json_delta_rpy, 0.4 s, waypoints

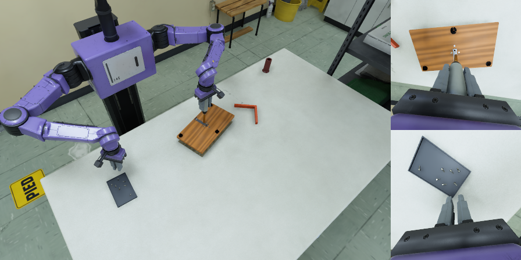R 440 -275 77, 6 -10 -99, -79 -61 1, 13. L 480 216 197, 1 0 -100, -2 -100 0, 32. Base. Camera 1097 -345 1088, -47 38 -79, 63 78 0

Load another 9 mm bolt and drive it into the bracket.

{"right": {"position": {"x": 5.9, "y": -17.6, "z": -31.9}, "rotation": {"roll": 5.7, "pitch": 3.7, "yaw": 19.0}, "grip": 0.13}, "left": {"position": {"x": -0.1, "y": 0.0, "z": 0.7}, "rotation": {"roll": 0.1, "pitch": -0.1, "yaw": 0.0}, "grip": 0.00}, "base": {"forward": -0.4, "left": 0.0, "turn_left": 0.0}}
